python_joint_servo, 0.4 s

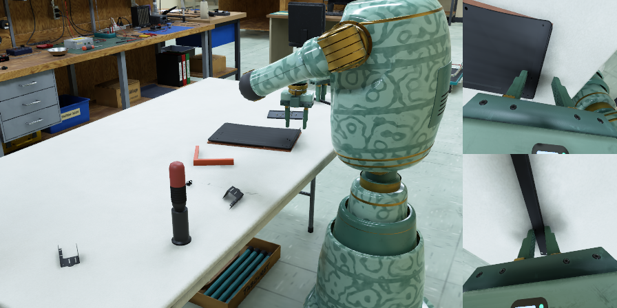R joints 61 64 -70 47 112 -81 28, 452 -628 12, 1 1 -100, 43 90 1, 20. L joints 72 -4 -91 94 100 -113 58, 338 -97 67, 1 0 -100, -97 -22 -1, 50. Torso joints 297. Base. Camera -332 1442 648, 48 -79 -38, -86 -52 -2
right.servo_j([1.067, 1.122, -1.219, 0.817, 1.959, -1.420, 0.492])
right.gripper.move(0.020)
left.servo_j([1.260, -0.068, -1.596, 1.649, 1.749, -1.970, 1.012])
left.gripper.move(0.050)
torso.move(0.297)
base.move(0.000, 0.000, 0.000)

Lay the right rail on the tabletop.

right.servo_j([1.115, 1.169, -1.270, 0.888, 1.988, -1.441, 0.534])
right.gripper.move(0.016)
left.servo_j([1.259, -0.068, -1.596, 1.648, 1.748, -1.970, 1.011])
